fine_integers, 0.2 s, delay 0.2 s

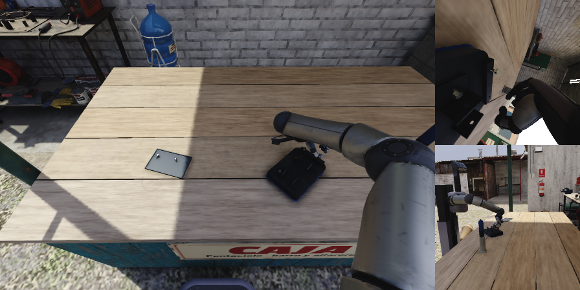R 513 -367 65, -60 -51 -61, 65 -76 0, 9, tips 14 24 90, 15 55 92, 5 36 63, -8 34 55. Base. Head 0 50. Camera 128 -2 580, 64 0 -77, 0 -100 0
51331,-36721,6540,24163,8924,-11870,888,1421,2395,9036,1498,5453,9200,493,3633,6264,-835,3384,5549,0,0,0,-5,8712

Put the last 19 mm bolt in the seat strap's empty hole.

51451,-36786,7807,25058,8295,-11489,875,1418,2353,9030,1499,5445,9192,488,3641,6283,-837,3396,5522,3,-4,0,-4,8712
